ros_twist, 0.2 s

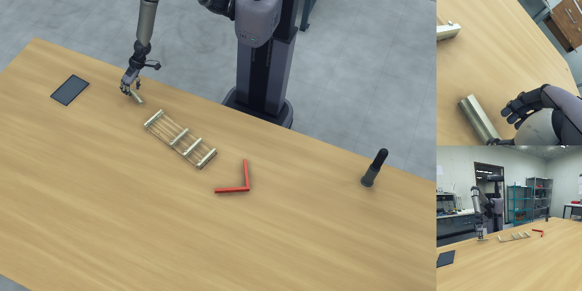R 472 -369 44, 1 0 -100, 96 -28 1, 31, tips 12 17 104, 17 61 105, 3 61 105, -10 61 102. Base. Camera 1397 516 1552, -47 -25 -85, -45 89 -1

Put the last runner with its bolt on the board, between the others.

twist: {linear: {x: -0.001, y: -0.001, z: -0.074}, angular: {x: 0.00, y: 0.00, z: 0.00}}
gripper: {position: 0.031}
thumb: {thumb_x: 0.000, thumb_y: 0.000, thumb_z: 0.000}
index: {index_x: 0.000, index_y: 0.000, index_z: 0.000}
middle: {middle_x: 0.000, middle_y: 0.000, middle_z: 0.000}
ring: {ring_x: 0.000, ring_y: 0.000, ring_z: 0.000}
cmd_vel: {linear: {x: 0.000, y: 0.000}, angular: {z: 0.00}}
